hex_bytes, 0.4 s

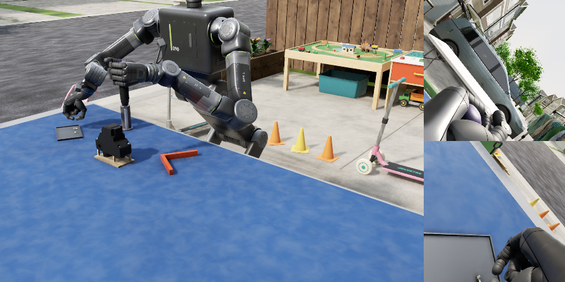R -558 625 1757, 0 100 -1, -96 0 28, 0, tips 17 37 106, 18 57 108, 6 43 74, -10 40 66, -21 39 60. L -349 326 1441, -99 -10 4, 3 13 99, 0, tips 35 -63 103, 20 -36 69, 5 -35 69, -9 -31 64, -22 -32 59. Base. Camera 1423, 0 38 93, 100 0 0

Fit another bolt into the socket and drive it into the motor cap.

7FD80B8177FA7F5BB1FFF8008008008008008008008008008008008008008008007FC7FB801800800800FFF800800800800800800800800800800800800800800800800800800
